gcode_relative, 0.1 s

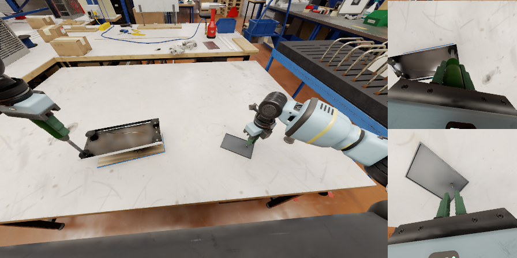R 512 -291 59, 0 0 -100, 34 -94 0, 12. L 480 390 236, 0 0 -100, 22 98 0, 30. Base. Camera 195 -6 539, 65 -5 -76, -8 -100 0

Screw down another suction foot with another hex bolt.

T2 G91 G1 X-0.5 Y-0.9 Z0.1 A0.0 B0.0 C0.0 S1.0
